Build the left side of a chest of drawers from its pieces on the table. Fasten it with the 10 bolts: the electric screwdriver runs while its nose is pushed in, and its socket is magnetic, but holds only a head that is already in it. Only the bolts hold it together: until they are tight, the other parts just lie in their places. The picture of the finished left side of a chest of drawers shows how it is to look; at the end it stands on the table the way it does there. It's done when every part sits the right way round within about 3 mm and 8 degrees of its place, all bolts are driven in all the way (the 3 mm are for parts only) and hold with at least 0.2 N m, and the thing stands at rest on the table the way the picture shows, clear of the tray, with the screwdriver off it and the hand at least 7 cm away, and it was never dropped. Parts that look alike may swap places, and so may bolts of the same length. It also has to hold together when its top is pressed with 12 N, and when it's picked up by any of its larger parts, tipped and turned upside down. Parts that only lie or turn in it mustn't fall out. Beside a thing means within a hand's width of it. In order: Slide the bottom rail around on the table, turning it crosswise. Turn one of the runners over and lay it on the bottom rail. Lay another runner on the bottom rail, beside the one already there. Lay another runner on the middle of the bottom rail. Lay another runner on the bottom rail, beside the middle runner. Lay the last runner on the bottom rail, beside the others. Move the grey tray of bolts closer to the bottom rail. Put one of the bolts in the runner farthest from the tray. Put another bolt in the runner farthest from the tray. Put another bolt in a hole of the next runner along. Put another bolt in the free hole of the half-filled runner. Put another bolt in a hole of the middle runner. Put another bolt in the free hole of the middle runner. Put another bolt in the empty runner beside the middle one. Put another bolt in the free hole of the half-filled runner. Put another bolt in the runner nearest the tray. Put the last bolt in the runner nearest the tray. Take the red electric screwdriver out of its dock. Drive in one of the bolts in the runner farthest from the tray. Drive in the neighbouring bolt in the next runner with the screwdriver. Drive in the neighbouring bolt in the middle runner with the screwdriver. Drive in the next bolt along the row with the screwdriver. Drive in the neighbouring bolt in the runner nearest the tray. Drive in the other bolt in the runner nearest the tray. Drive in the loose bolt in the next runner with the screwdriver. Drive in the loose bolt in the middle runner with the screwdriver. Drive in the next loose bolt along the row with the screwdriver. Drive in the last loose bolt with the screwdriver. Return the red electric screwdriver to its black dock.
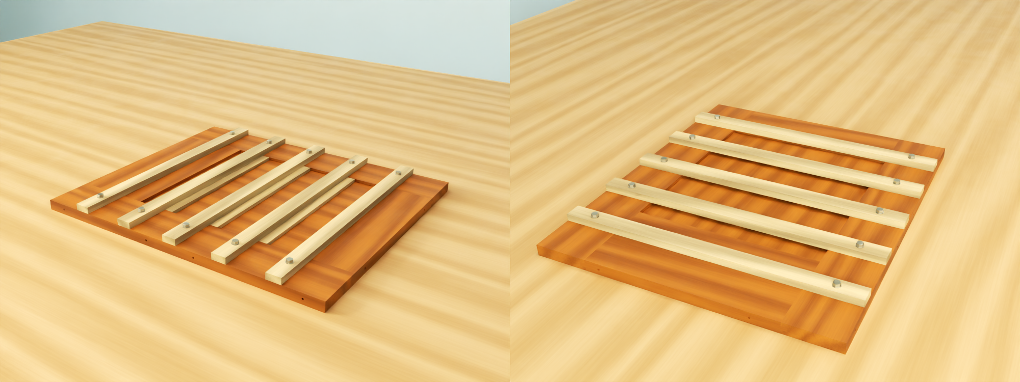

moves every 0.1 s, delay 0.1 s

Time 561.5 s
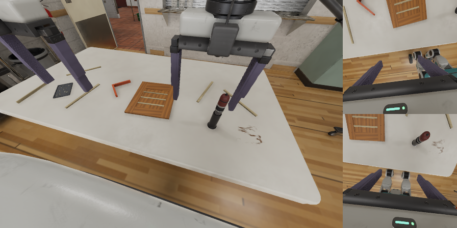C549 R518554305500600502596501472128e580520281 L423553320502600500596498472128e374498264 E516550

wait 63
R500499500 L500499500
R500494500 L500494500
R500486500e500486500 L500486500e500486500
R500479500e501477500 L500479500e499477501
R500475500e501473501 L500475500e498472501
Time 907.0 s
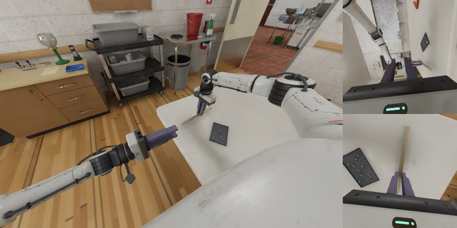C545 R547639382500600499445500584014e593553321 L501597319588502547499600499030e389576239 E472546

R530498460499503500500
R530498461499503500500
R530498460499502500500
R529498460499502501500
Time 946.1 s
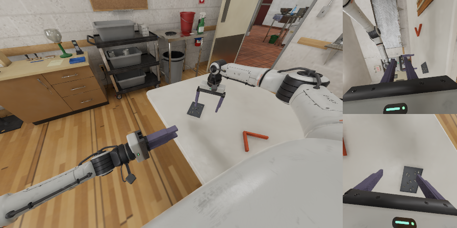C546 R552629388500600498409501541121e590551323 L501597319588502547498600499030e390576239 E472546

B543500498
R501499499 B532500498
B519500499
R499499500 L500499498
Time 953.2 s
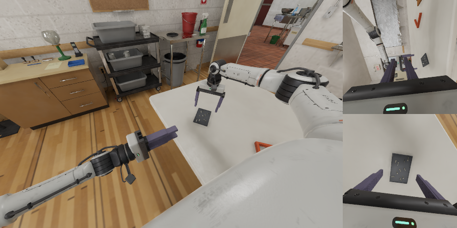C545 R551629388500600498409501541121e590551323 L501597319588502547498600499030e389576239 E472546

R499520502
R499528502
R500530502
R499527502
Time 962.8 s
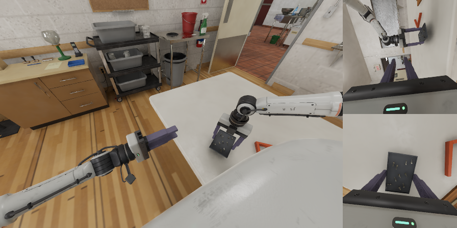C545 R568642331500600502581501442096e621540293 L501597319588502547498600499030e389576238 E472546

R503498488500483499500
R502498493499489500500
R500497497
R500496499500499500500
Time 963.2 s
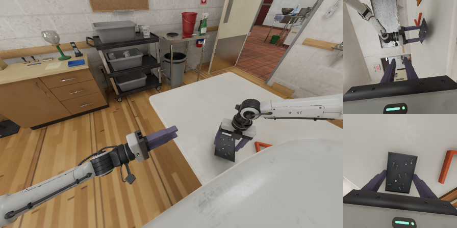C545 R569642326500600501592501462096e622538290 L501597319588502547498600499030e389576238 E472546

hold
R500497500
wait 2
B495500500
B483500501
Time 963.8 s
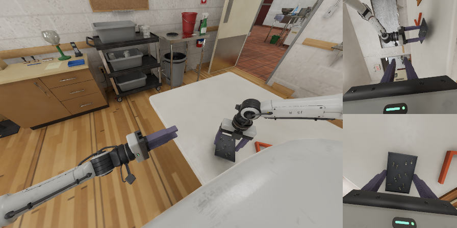C545 R569642326500600501592501462096e622538290 L501597319588502547498600499030e389576238 E472546

R500497499501500500500 L500499498 B467500502
R499496498 L500498497 B456500502
R499496498 B455500502
B463500502
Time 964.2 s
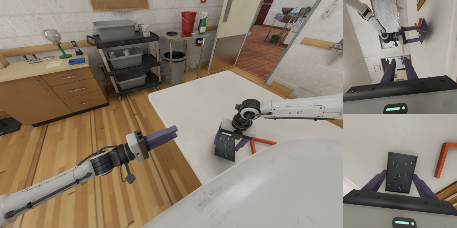C545 R569642326500600502592501462096e623538288 L501597319588502547498600499030e390576236 E472546

B479500502
R500498501
L499501502
R501497500e501503497 L500501501
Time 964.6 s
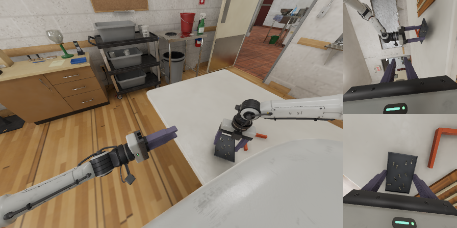C545 R569642327499600502592501462096e622538290 L501597319588502547498600499030e389576239 E472546

hold
hold
hold
hold
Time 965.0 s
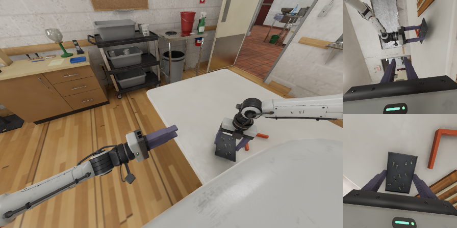C545 R570641326500600502592501462096e622538289 L501596319588502547498600499030e389576239 E472546

hold
hold
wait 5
R500498500
R500501500
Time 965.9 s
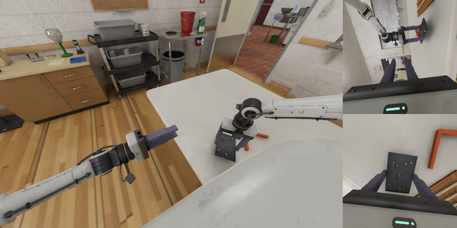C545 R570641326500600502592501462096e622538289 L501596319588502547498600499030e389576238 E472546

R500504499
R500507499
R500507499
R500505500
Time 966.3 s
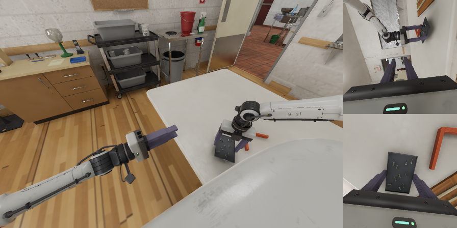C545 R570644326500600501592501462096e622539290 L501596319588502547498600499030e389576238 E472546

R499501500
R500499499
hold
hold
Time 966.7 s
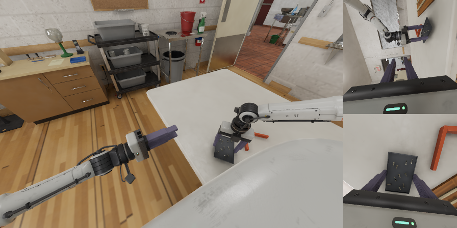C545 R570646326500600502592501462096e621540291 L501596319588502547498600499030e389576238 E472546

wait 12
R500498500
R500501500
R500503500
R500504500
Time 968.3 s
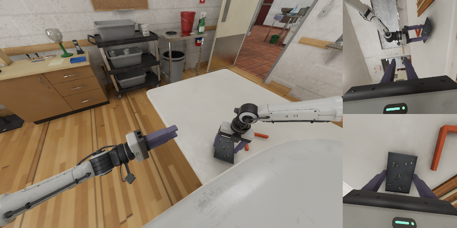C545 R570647326500600502592501462096e621540292 L501596319588502547498600499030e389576238 E472546

R499503500
R499501499
hold
hold
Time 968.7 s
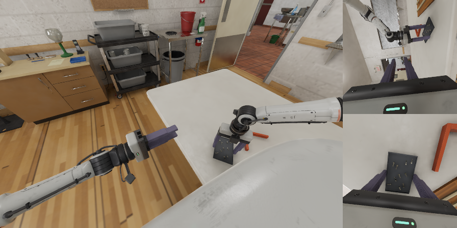C545 R570649326500600502592501462096e621541293 L501596319588502547498600499030e389576238 E472546

hold
hold
R500498500
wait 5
R500500500500500500518
hold
hold
hold
hold
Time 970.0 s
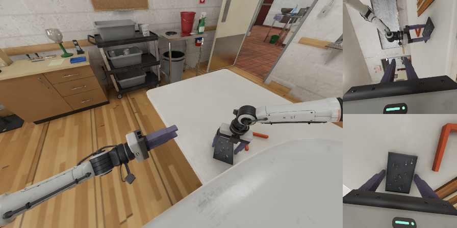C545 R570649326500600502592501462114e621541293 L501596319588502547498600499030e389576239 E472546

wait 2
R500497500
R500493500
R500486500
R499480500500499500500
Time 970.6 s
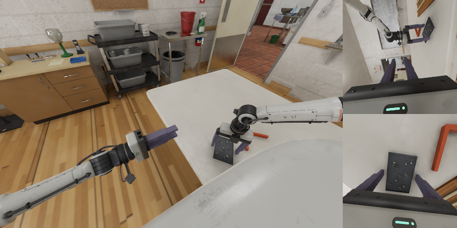C545 R570648326500600502592501462114e621540292 L501596319588502547498600499030e389576239 E472546

R497473502500496500500
R495468505500493500500
R493465509500489500500
R491464511499485500500
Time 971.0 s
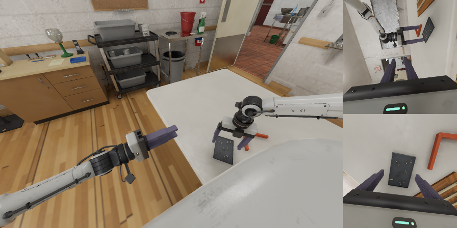C545 R569636327500600502594501467114e623537289 L501596319588502547499600499030e389576239 E472546

R490463513499484500500
R489463514500483500500
R489463514500483500500
R489463514500483500500
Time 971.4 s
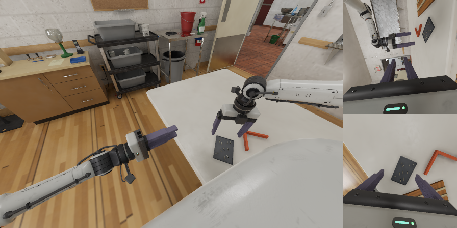C545 R565620333499600502600501491114e622537289 L501596319588502547498600499030e389576239 E472546

R489463514500483500500
R489462514500483500500
R489461514500482500500
R489461515500482500500
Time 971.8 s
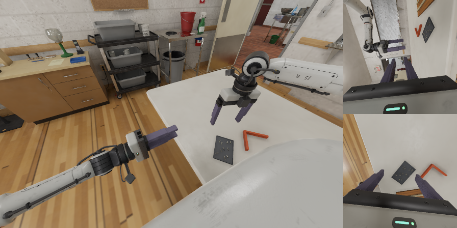C545 R559601340498600502598501520114e618540297 L501596319588502547498600499030e389576239 E472546

R489464514500483499500
R490469512500486499500
R493478509500490500500
R496486505500494500500
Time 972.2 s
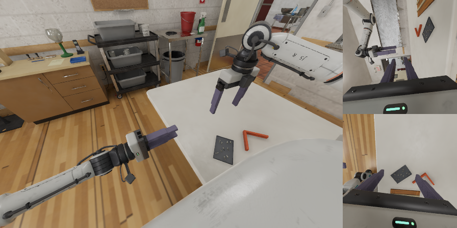C545 R555588345499600501591501541114e614541304 L501596319588502547498600499030e389576239 E472546

R498494502500497500500e497497504
hold
hold
hold
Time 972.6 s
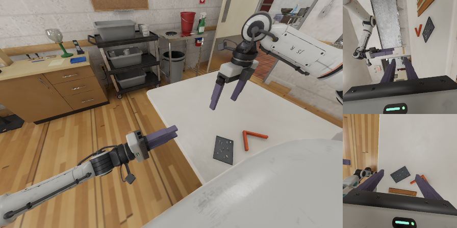C545 R554584347498600501588501547114e612542306 L501597319588502547498600499030e389576239 E472546

R500500500
hold
B500500498
R503500499 L502500500 B500500493
R507500497500501500500 L505500500500501500500 B500500487
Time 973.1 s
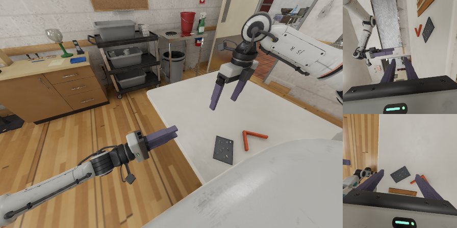C545 R554585347498600501589501547114e613541305 L501597319588502547498600499030e390576239 E472546

R511500496500503500500 L509500500500503500500 B500500480
R513500495500503500500 L511500500500503500500 B500500473
R513500495500503500500 L511500500500503500500 B500500466
R513500494500503500500 L511500500500503500500 B500500460
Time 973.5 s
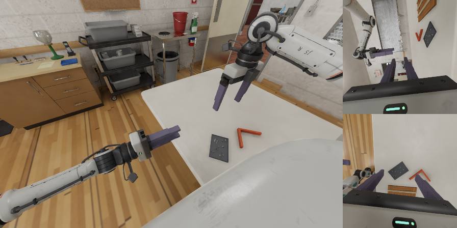C545 R559585345499600501590501543114e617540299 L505597319590502544499600499030e392576244 E472546

R513500494500503500500 L510500500500503500500 B500500454
R513500495500503500500 L510500499500503500500 B500500449
R512500495500503500500 L509500500500502501500 B500500443
R511500495499502500500e505501491 L509500500500502501500 B500500438
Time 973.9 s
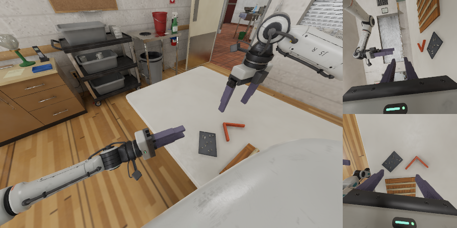C545 R564585343499600502592501539114e619539296 L509597319592501540499600499030e394575245 E472546

R510500495499502500500 L509499499500502500500 B500500434
R509499496500502500500 L507500499500502500500 B500500430
R508499495500502500500 L506499499500502500500 B500500427
R507500495500502500500 L507500499500502500500 B500500424
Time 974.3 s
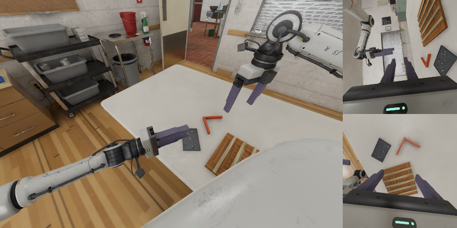C545 R569583340499600501593501536114e624537288 L513596319593502536498600499030e397573252 E472546

R507500496 L506500500500502500500 B500500421
R506500497500501500500 L505500500 B500500418
R505500497500502500500 L504500499500501500500 B500500417
R504500498 L503500499 B500500416
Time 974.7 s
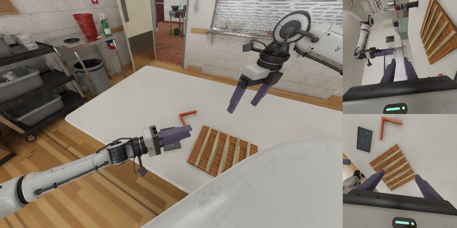C545 R572583339498600501594501534114e625536284 L515596318594502534498600499030e399573254 E472546

R503500499 L502500500 B500500416
B500500416
B500500417
R499500500 L499500500 B500500418
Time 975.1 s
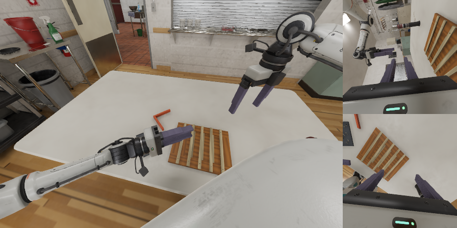C545 R573584338498600501594501533114e623536287 L516596318594502534498600499030e398573251 E472546

R498500501 L498500500 B500500420
R497500501500499499500 L497500500 B500500423
R496500502 L496500500500499500500 B500500426
R495500503500499500500 L495500500 B500500429
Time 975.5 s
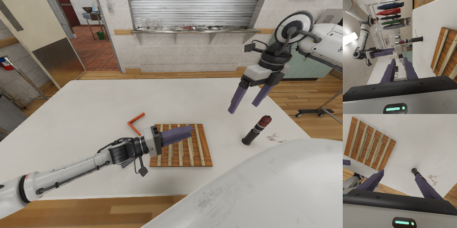C545 R572584338499600501594501534114e623536288 L515596318594502534498600499030e397573250 E472546

R494500503500499500500 L495500500500498500500 B500500433
R493500503500498500500 L495500501 B500500437
R492500504500498500500 L494500501500498500500 B500500442
R491500504500498500500 L492500501500498500500 B500500447
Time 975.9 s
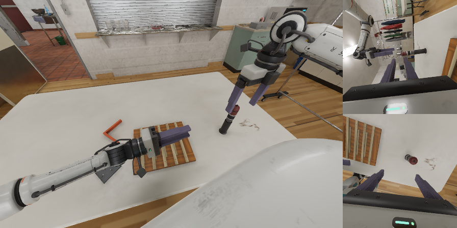C545 R569584340499600501593501536114e622537291 L513596319593502536498600499030e396574249 E472546

R490500505500498500500 L492500500500498500500 B500500453
R489500505500497500500 L491500500500498500500 B500500458
R489500505 L491500500500497500500 B500500465
R489500505500498500500 L490500501500497500500 B500500471
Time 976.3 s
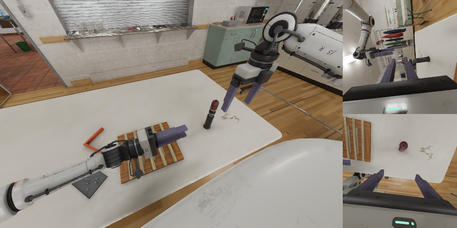C545 R565584342498600501592501539114e619538295 L510596319592502539498600499030e394574246 E472546

R488500506500497500500 L490500500500497500500 B500500478
R487500506500497500500 L489500500500497500500 B500500484
R486500506500497500500e491500513 L489500500500497500500 B500500491
R486500505500497500500 L489500500500497500500 B503500497
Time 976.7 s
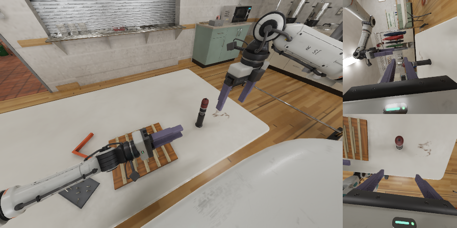C545 R560584344498600501591501542114e616540301 L506596319590502543498600499030e391575242 E472546

R488500504500497500500 L491500500500498500500 B514500500
R491501504 L492501501500498500500 B529500500
R494501505500499500500 B543500500
R497501503 L498501502 B549500500
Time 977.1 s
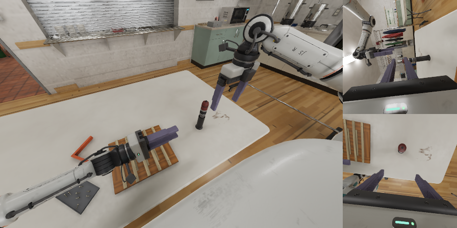C545 R555585347498600501589501546114e612542306 L501597319588502547498600499030e389577239 E472546

B545500499
B534500499
R501499498500500500500 B517500500
L501499498
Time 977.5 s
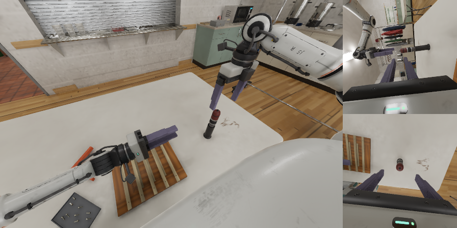C546 R554585346498600501589501546114e612542305 L501597319588502547498600499030e390576238 E472546

R501499498
hold
hold
hold
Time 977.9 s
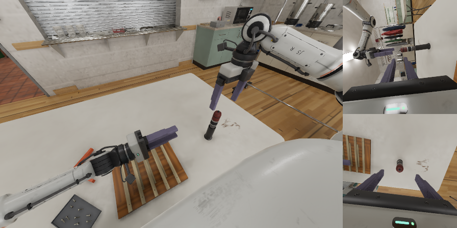C545 R554585347498600501589501546114e612542306 L501597319588502547498600499030e389577239 E472546

hold
hold
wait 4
E504500
E524502
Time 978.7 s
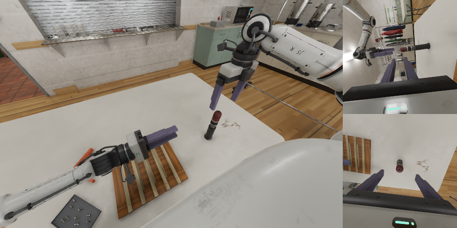C545 R554585347498600501589501546114e612542306 L501597319588502547498600499030e389577238 E472546

E553504
E581506
E594507
E585506
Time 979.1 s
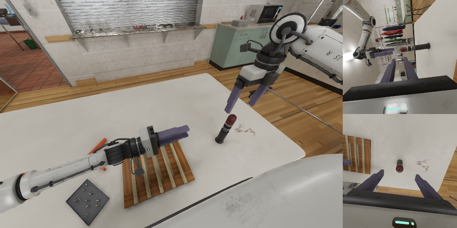C546 R579584330499600501597501524114e626542277 L521597316597502525498600499030e394576263 E485547

E557504
hold
hold
hold
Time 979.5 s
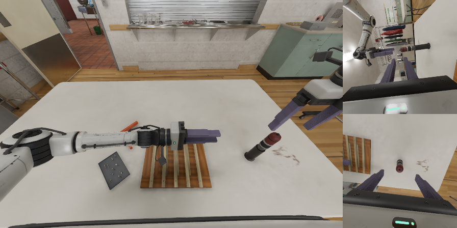C547 R600584308499600502600501501114e633541245 L540596308600502501498600500030e404576287 E499548

hold
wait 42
L500499500
L500493499504501499500
L500482497510504497500
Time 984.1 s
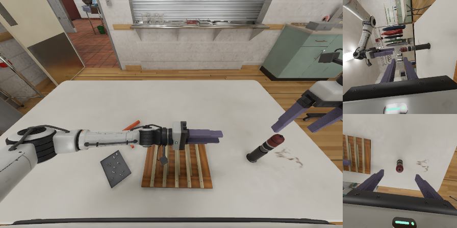C547 R601584307499600502600501499114e633541243 L541596307600502500498600501030e405576288 E500548

L499469493518508495500
L497458488525511493500
L494451480532514491500
L490449471538517490500
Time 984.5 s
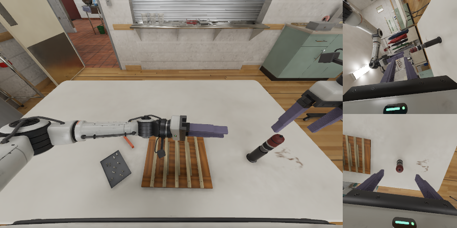C547 R601584307499600502600501499114e633541243 L540581303599495486509595531030e404570291 E500548

L484452463543521491500
L478460457547525491500
L470472455550528493500
L462486458552530495500e497451505
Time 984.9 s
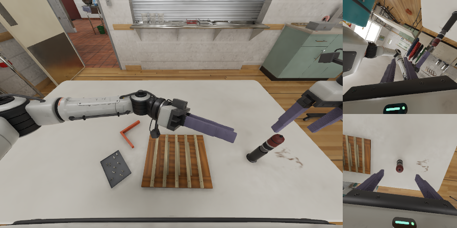C547 R601584307499600502600501499114e633541243 L530561284586507449543546578030e402550296 E500548

L455498466553532498500
L450509478552533502500
L446514493550532506500
L443514509547531510500e499452491
